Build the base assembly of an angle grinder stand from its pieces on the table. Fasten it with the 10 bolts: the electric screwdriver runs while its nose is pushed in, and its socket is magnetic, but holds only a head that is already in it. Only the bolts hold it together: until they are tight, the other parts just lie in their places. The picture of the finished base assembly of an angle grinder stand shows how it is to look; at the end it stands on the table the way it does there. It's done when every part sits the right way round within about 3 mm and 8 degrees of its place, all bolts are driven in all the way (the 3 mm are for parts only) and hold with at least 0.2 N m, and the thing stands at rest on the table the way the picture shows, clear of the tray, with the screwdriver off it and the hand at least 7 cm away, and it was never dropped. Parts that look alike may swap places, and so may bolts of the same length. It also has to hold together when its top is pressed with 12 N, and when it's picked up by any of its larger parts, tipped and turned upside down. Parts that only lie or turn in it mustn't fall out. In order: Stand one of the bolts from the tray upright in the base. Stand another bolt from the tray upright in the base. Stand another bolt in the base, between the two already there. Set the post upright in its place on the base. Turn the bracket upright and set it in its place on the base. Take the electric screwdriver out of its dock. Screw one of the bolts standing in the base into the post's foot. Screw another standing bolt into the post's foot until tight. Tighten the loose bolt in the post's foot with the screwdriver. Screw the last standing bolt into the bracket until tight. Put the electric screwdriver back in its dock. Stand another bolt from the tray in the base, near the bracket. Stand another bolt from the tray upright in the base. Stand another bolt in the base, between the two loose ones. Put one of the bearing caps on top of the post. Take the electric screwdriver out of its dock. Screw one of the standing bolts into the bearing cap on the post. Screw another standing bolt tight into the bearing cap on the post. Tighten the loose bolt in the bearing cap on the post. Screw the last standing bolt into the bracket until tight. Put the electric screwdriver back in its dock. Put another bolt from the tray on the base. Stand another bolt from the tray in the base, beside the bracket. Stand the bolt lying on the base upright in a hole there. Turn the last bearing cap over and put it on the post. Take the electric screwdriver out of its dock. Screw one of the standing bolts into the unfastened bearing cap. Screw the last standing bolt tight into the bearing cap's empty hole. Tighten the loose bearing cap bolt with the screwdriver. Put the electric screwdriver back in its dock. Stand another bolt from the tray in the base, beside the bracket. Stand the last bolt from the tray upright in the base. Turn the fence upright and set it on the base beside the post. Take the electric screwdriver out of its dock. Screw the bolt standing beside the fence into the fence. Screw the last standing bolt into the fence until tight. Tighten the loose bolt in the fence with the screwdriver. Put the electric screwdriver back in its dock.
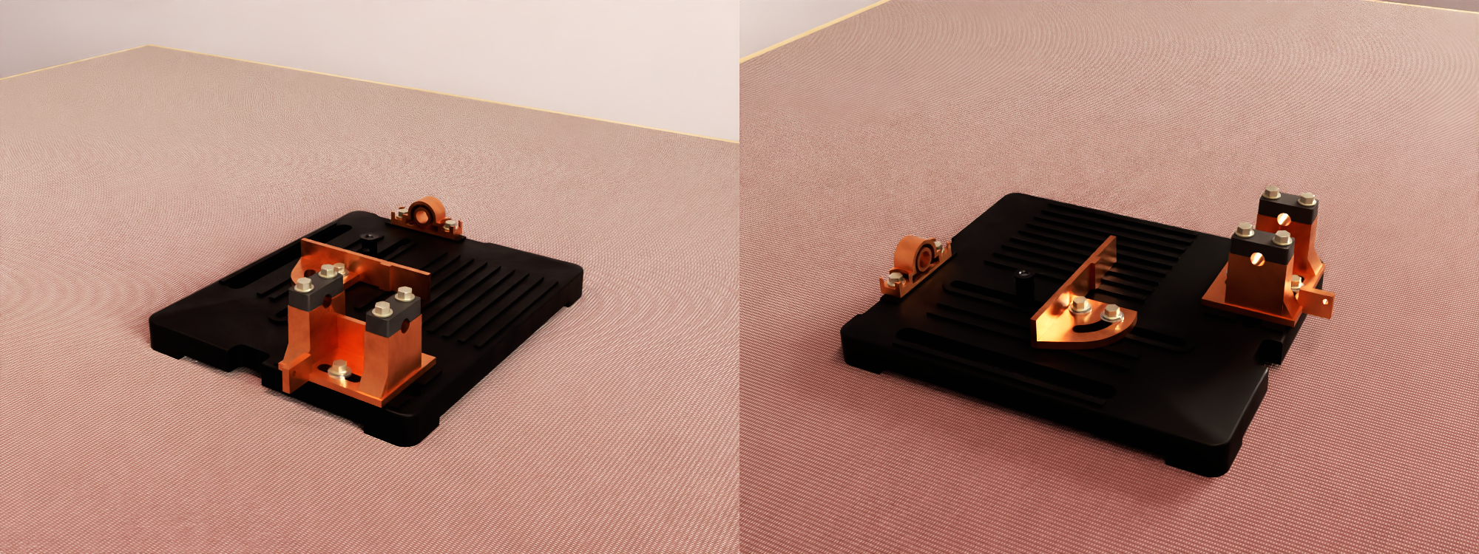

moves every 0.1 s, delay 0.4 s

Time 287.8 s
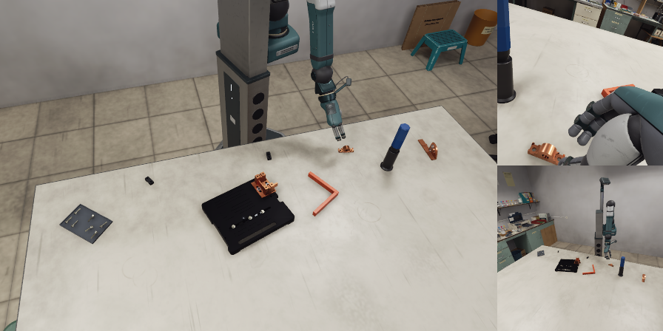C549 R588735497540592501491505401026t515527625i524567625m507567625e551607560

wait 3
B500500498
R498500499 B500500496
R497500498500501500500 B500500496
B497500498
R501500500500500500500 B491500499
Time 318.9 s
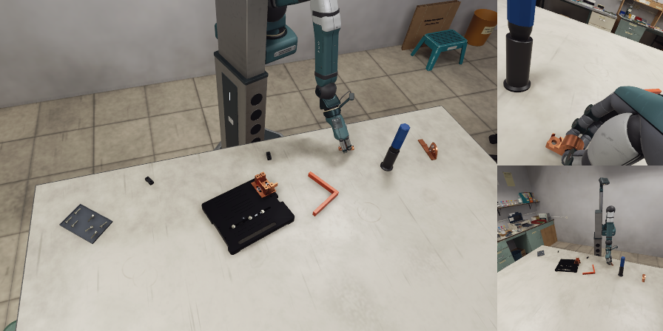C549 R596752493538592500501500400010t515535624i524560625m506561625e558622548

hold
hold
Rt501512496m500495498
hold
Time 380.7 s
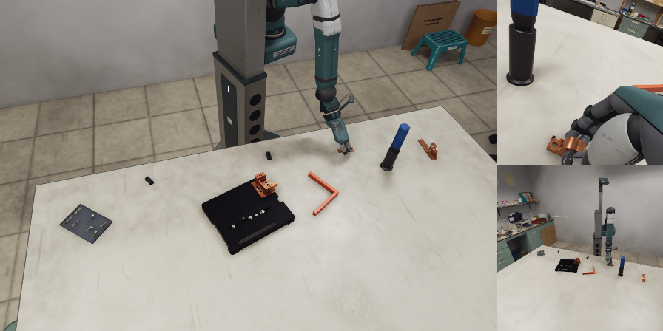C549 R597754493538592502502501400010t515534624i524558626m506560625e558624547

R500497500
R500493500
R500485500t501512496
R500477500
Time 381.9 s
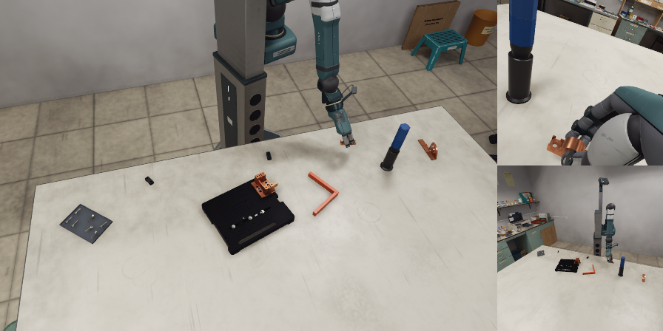C549 R597743493538592502502501400010t515534624i524558626m506559625e555615553

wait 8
B501500500
B506500500
B511500500
B510500500
hold
hold
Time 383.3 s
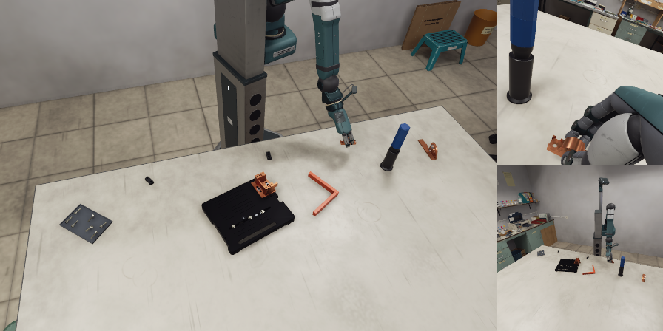C549 R598743494538592502502501400010t515534624i524558626m506559625e556615553

hold
Ri499492497
hold
hold
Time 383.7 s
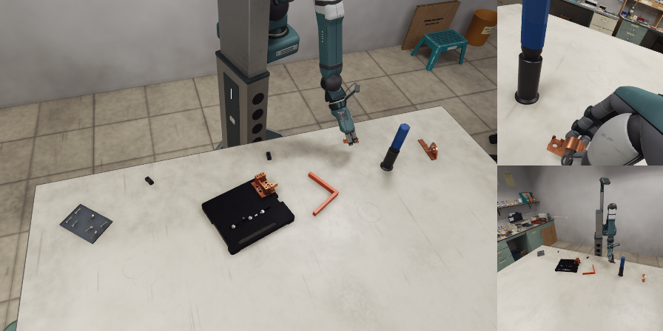C549 R599743495538592502502501400010t515534624i524558626m506559625e558615555

Ri499493498
hold
hold
hold
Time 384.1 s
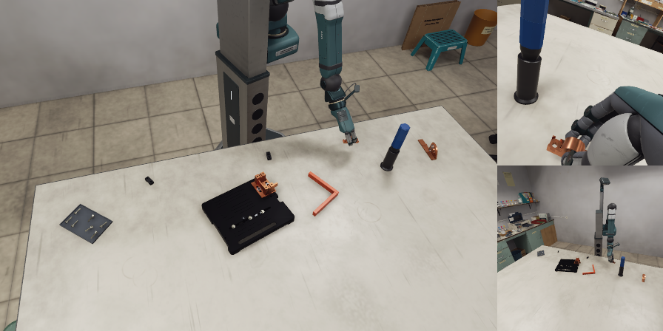C549 R599743495538592502502501400010t515534624i524558625m506559625e558615555

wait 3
R499500500i498493497
R498502499501502499500
R496505498501503498500
R495510497501504498500
R494514496502504498500
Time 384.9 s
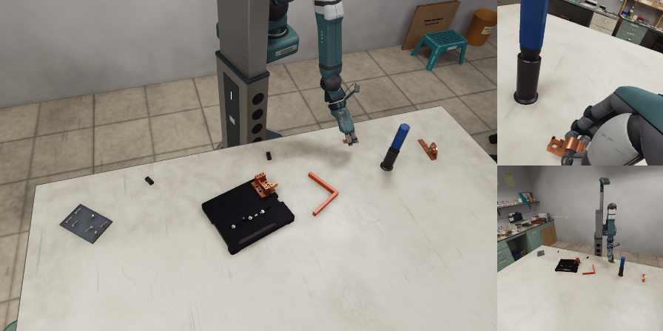C549 R599743495538592502502501400010t515534624i524558626m506559625e558615555

R495518496502504498500
R496518497501503498500
R498515498
R499510499
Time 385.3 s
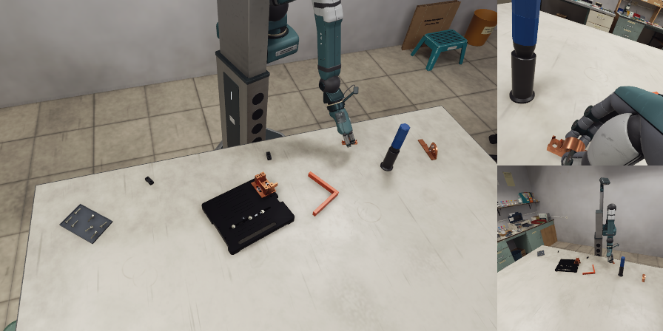C549 R598746494540592502498503400010t515534624i523558625m506559625e558618552

R499506500500500500500
hold
hold
R500500500
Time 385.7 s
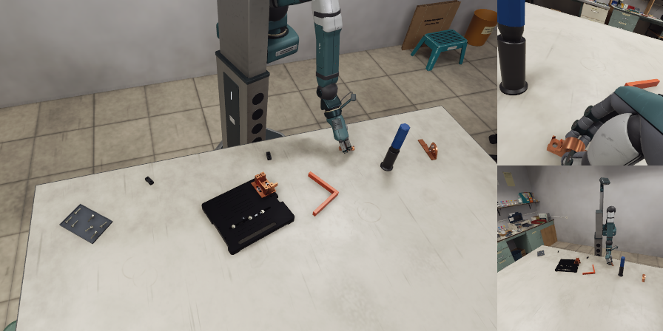C549 R597753493542591501494504400010t515534624i523558625m506559625e559623549

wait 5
Rt501509497i499495498m500496498
Rt500503499i500498499m500499499
Rt500499500i500501500m500501500
Rt500497500i500503500m500503500
Rt500495500i500505500m500505500
Rt501493500i500509500m500507500
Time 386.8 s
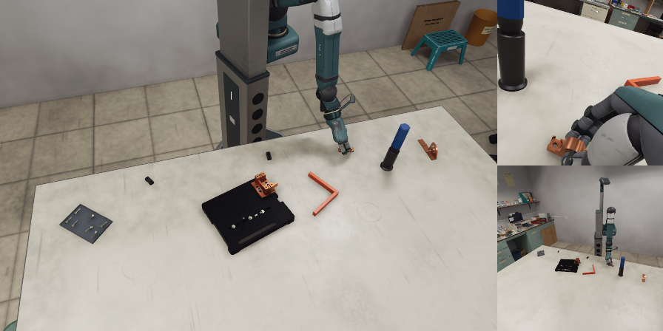C549 R597754493542591501494504400010t515533624i523558625m507559625e559623549

Rt501496500i500507500m500505500
Ri500504500
hold
hold
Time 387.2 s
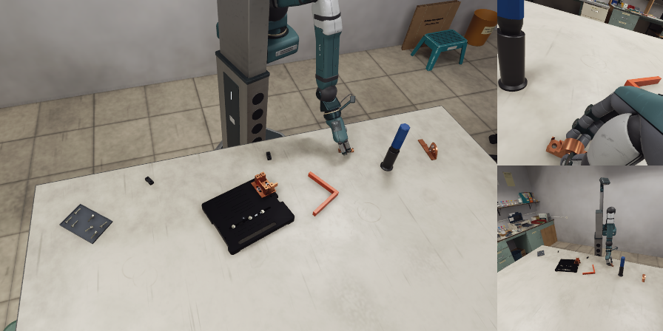C549 R597754493542591501494504400018t514529624i524562625m507563625e559623549

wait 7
R500498500
R499494500
R495489500500501500500
R490484500500502500500
R483481500500503500500
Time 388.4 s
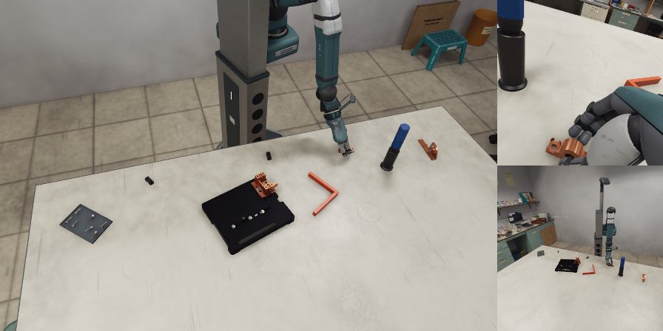C549 R597753493542591501494504400026t515526624i524567625m507567625e559623549

R478479500500504500500
R479483501500504500500
R484488501500503500500
R491493501
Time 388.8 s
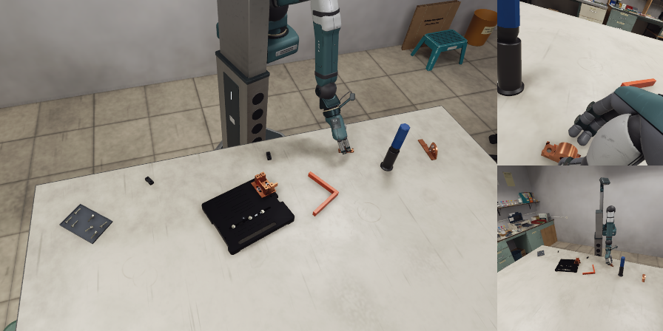C549 R593747493542591500492504400026t515526624i524567625m507567625e556618551

hold
hold
hold
hold
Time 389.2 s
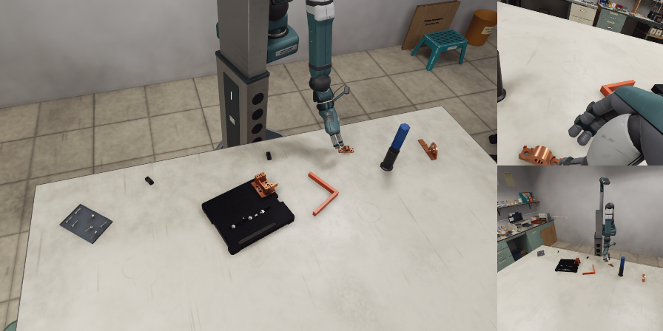C549 R586742493542591498487504401026t515526624i524567625m507567625e552613554

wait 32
R501502501500499501500
R503503503499497501500
R504504506499496502500
R505505507499495503500
R505505507499495503500
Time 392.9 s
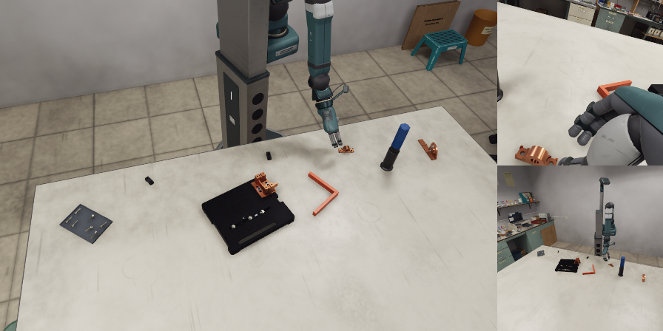C549 R586742493541591498488504401026t515526624i524567625m507567625e552613554

R504504506499496502500
R502502504499498501500
R501501502
hold
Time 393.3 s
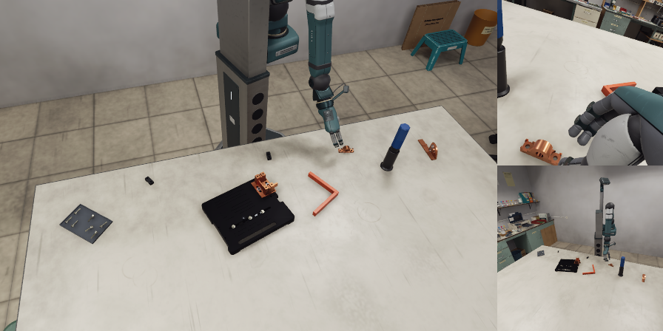C549 R588744495539592499493502400026t515526624i524567625m507567625e553614554

hold
hold
hold
hold
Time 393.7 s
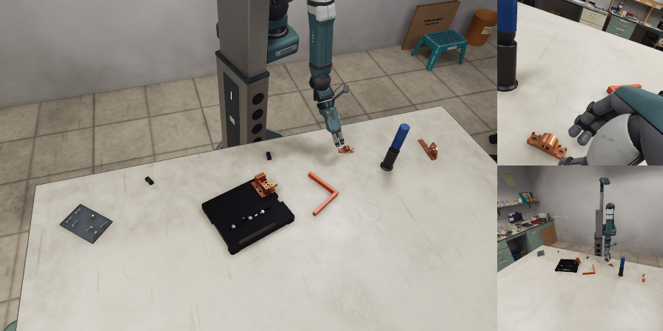C549 R588745497538593500496501400026t515526624i524567625m507567625e554614553

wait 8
R504500498500499500500
R508501496
R513502493500498500500
R516503491500498500500
R514509493500498500500
R510515496
R506518499500499500500
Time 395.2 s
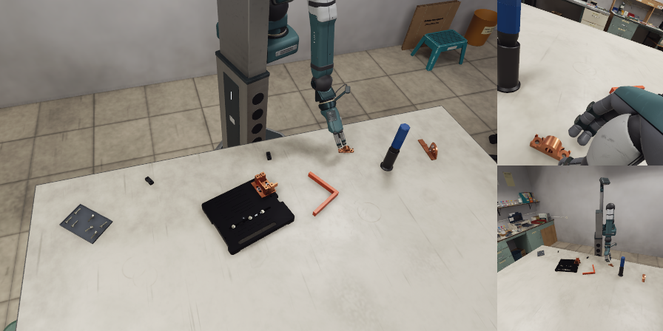C549 R592745495537593500498501400026t515526624i524567625m507567625e555615553

R504517500
R503513500
R502509500
R501504500
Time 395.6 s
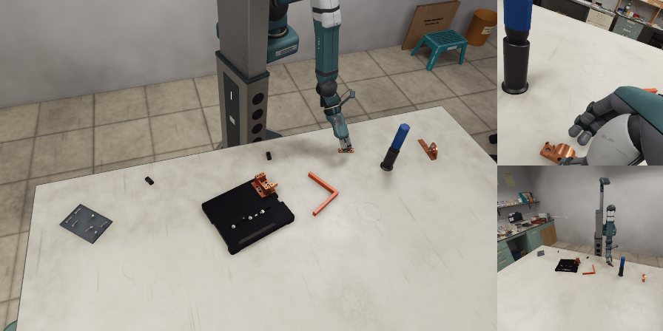C549 R596750493537593501500502400026t515526624i524567625m507567625e558620550

hold
hold
hold
hold
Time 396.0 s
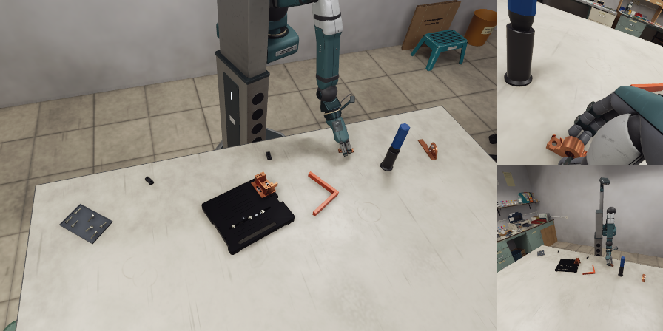C549 R597754493538593501500502400026t515526624i524567625m507567625e560624548

hold
Rt500504500i500497500m500497500
Rt500506500i500496500m500496500
Ri500496500m500496500
Rt500505500i500496500m500495500
Rt500504500i500496500m500495500
Rt500504500i500496500m500495500
Rt500499500i500495500m499500500
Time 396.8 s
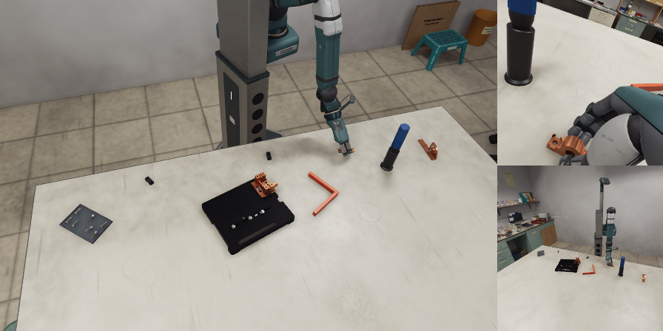C549 R597754493538593502500502400018t515531624i524564625m507564625e560624548

Rt500502499i500500499m500499499
Rt500507498i500498499m500497499
Rt501513496i499497498m500495498
Rm499495498
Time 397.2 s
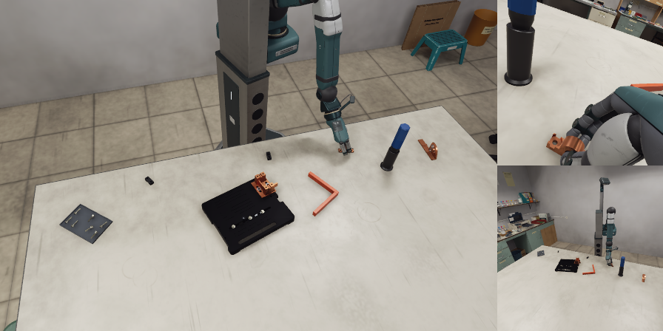C549 R597754493538593501500501400012t516533625i524560626m507560626e560624548

Ri499495499m499494498
hold
hold
R500499500
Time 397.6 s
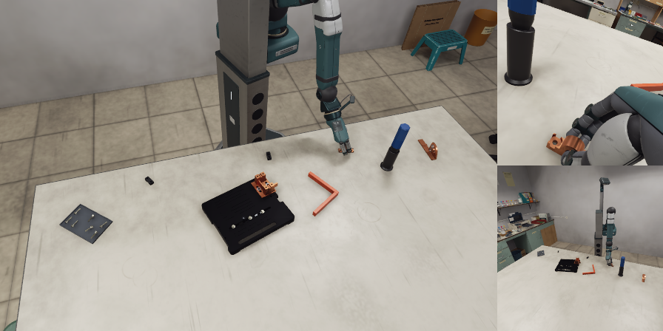C549 R597754493538593502500502400010t516535624i524560625m506560625e560624548

R500494500
R500487501
R500479501
R500476500
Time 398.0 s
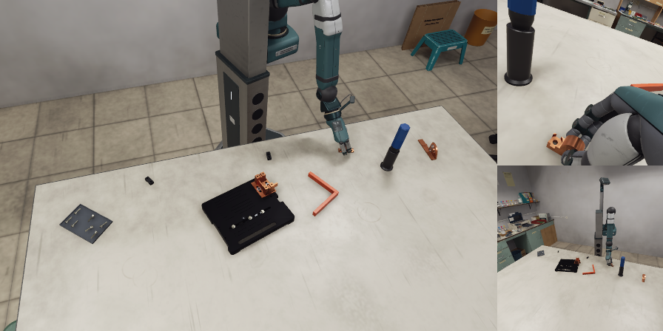C549 R597754493538593502500502400010t516535624i524560625m506560625e560624548

R500479500
R501486501
R501493501500500500500
hold
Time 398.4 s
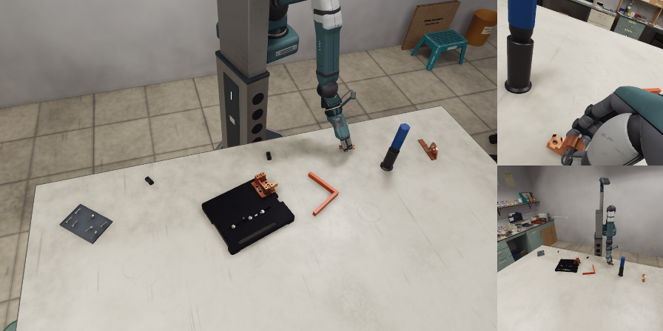C549 R596747493538593501500501400010t516535624i524560625m506560625e558618552

Rt500510497
hold
hold
hold
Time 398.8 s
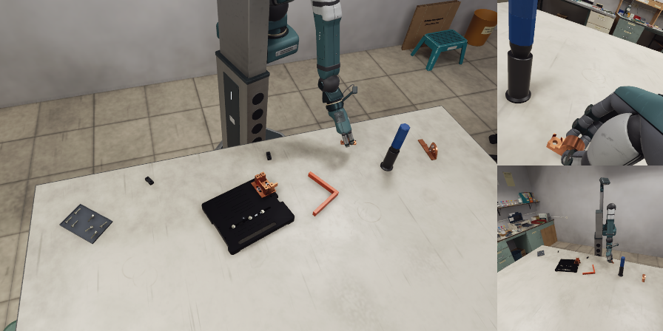C549 R597743493538593501500501400010t516535624i524560625m506560625e557615554

hold
hold
Rm500494497
hold
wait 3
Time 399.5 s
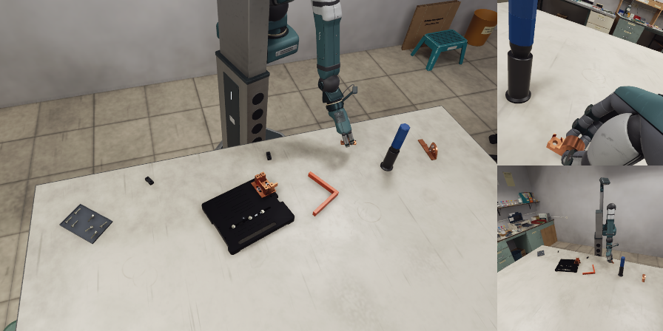C549 R597743493538593501500501400010t515535624i524560625m506560625e557615554

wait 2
R500495500i499495498
R500489500
R500483500
R501479500
R501481500
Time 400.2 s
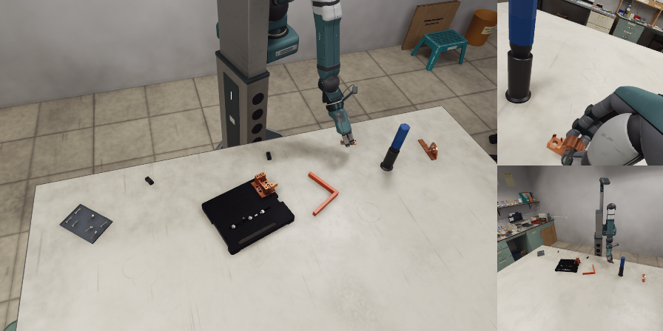C549 R597743493538593501500501400010t515535624i524560625m506559625e557615554

R501485501
R500491501
hold
hold
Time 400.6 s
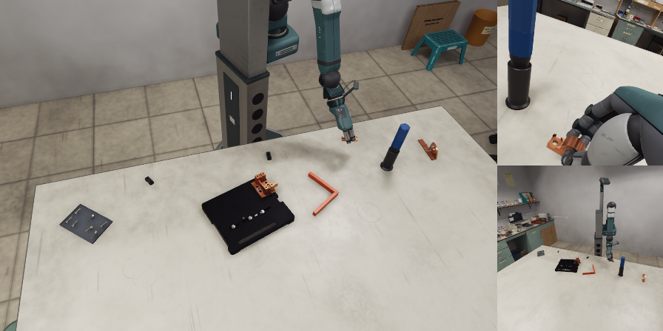C549 R597736493538593501500501400010t515535624i523560625m506559625e555610558

hold
hold
hold
hold
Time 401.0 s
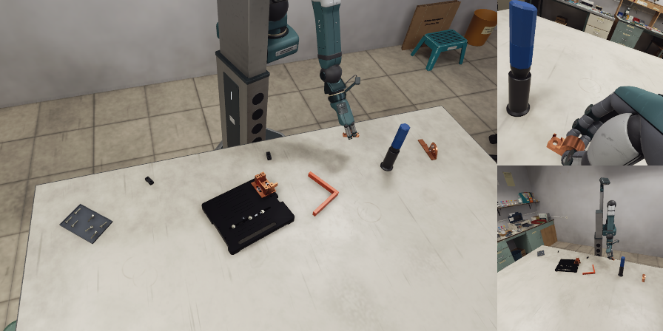C549 R597733494538593501500501400010t515535624i523560625m506559625e554608560

R500500499 B500500497
R497500497 B500500489
R490500493500502500500 B500500476
R483500489500504500500 B500500463
R478500487500505500500 B500500452
R477500487500506500500 B500500442
R477500488500506500500t501510497 B500500433
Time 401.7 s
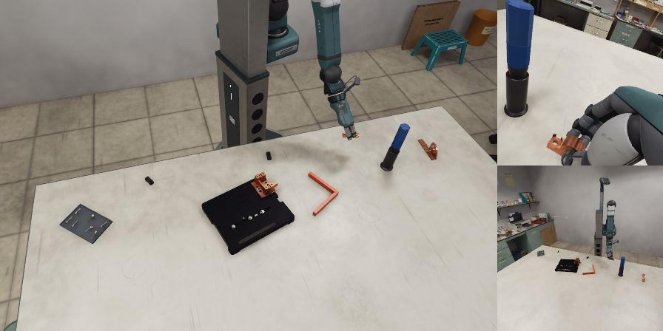C549 R592733490538593500496501400010t515535624i523560625m506559625e552608558

R479500491500505500500 B500500426
R481500494500504500500 B500500422
R485499496500503500500 B500500419
R489499498 B500500419
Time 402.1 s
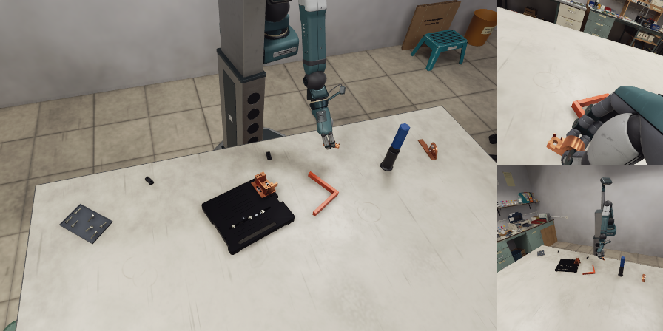C549 R568733477537593492476501403010t515535624i523560625m506559625e540609551

R494500499499501500500 B500500419
R498500500 B500500423
R503500501500499500500 B500500429
R509500500500498500500 B500500437
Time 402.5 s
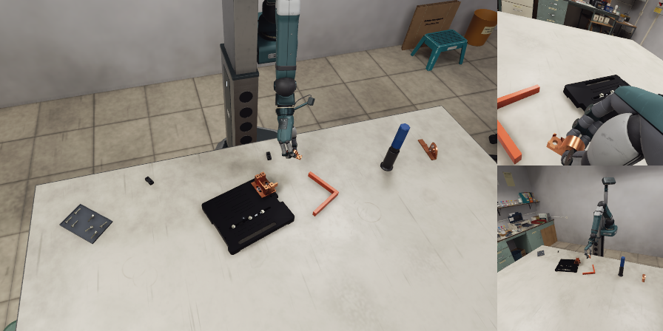C549 R526733466533593482448502415010t516535624i523560625m506559625e525609547

R514500499500497500500 B500500446
R518500498500496500500 B500500457
R522500498500495500500 B500500469
R526500497500495500500 B500500482
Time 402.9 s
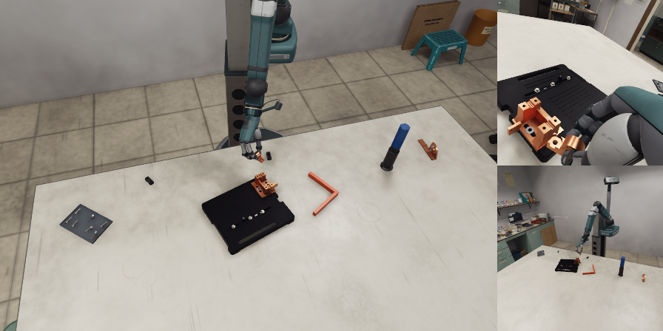C549 R499733467529592475432501427010t516535624i523560625m506559625e513609546

R528500496500494500500 B503500494
R527499496500494500500 B514500500
R521499498500496500500t500510497 B528500501
R515500499500498500500 B538500500
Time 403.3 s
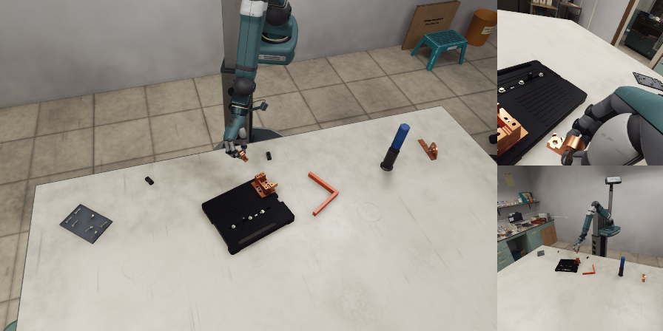C549 R493733468527593474429501429010t516535624i523560625m506559625e511609545

R508500499500499500500 B538500500
B527500500
hold
hold
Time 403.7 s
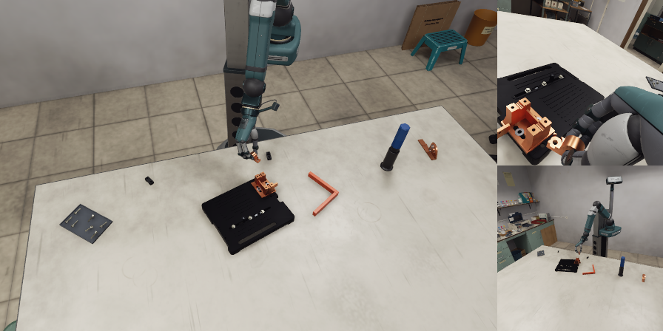C549 R509733466529593476434501425010t516535624i523560625m506559625e524608543

hold
R501500500
hold
hold
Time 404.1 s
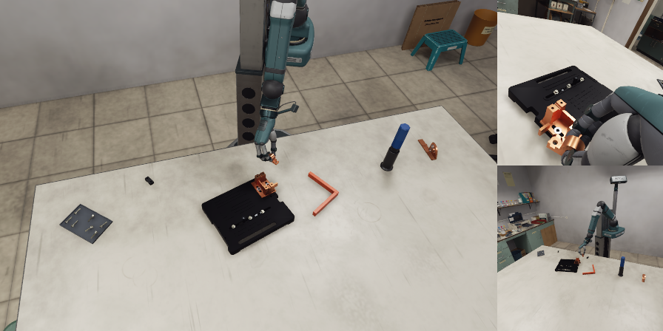C549 R519733464529593476434501425010t515535624i523560625m506559625e531608542

hold
hold
hold
hold
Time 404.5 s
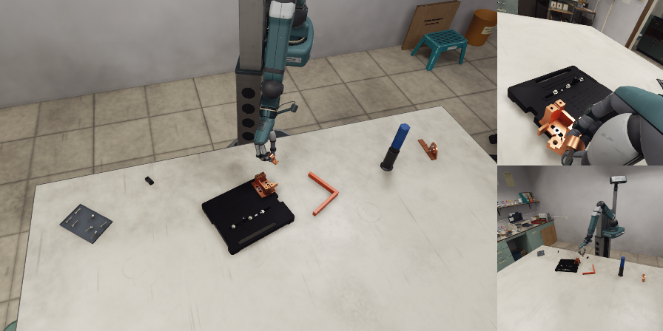C549 R519733464529593476434501425010t515535624i523560625m506559625e531608542

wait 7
R501500500501499501500
R502500500502497502500
R504500500504494504500
R506500500506491505500
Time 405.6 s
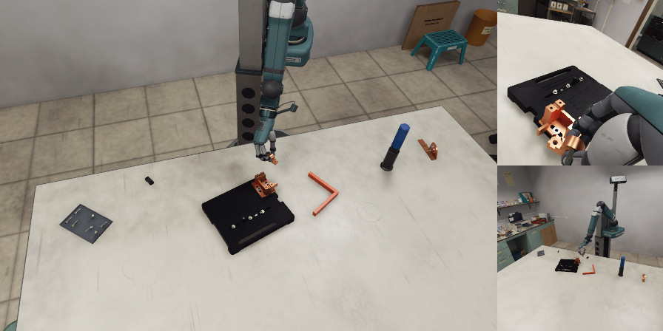C549 R519733464529593476434501425010t515535624i523560625m506559625e531608542

R508501500508489506500
R508501500508487507500
R509502501508486507500
R509501500508486507500
